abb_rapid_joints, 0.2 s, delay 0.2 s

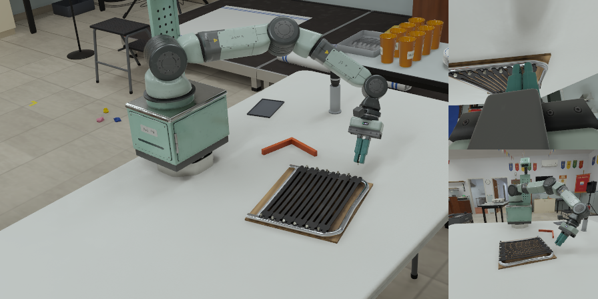R joints -58 84 -44 55 17 66 -73, 512 251 57, 12 -55 -83, 96 28 -5, 6. Camera 1361 -1194 1006, -62 63 -47, 74 67 -8
MoveAbsJ [-57.9,83.7,-44.0,55.3,16.6,66.0,-73.4], vmax, fine, tool0;
g_MoveTo 6.1;

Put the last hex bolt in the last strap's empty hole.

MoveAbsJ [-54.6,87.8,-45.6,48.5,16.0,68.3,-68.7], vmax, fine, tool0;
g_MoveTo 3.5;
